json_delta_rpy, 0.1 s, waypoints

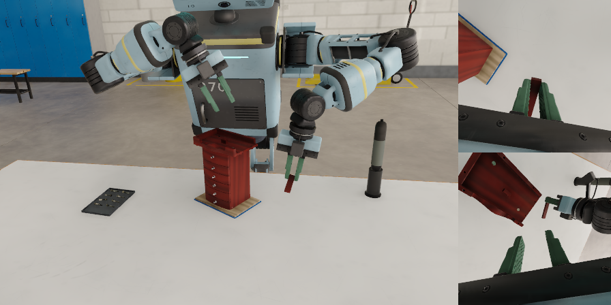R 463 64 324, -1 47 -88, -38 82 44, 35. L 421 245 107, 0 -16 -99, 9 98 -16, 16. Base. Camera 1378 272 575, -90 -19 -38, -20 98 -4

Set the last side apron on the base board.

{"right": {"position": {"x": 4.3, "y": 7.0, "z": 29.6}, "rotation": {"roll": 8.1, "pitch": 6.2, "yaw": -8.8}, "grip": 0.33}, "left": {"position": {"x": 1.8, "y": -4.4, "z": 20.7}, "rotation": {"roll": -2.7, "pitch": -2.7, "yaw": -12.9}, "grip": 0.00}, "base": {"forward": -0.1, "left": 0.0, "turn_left": 0.0}}
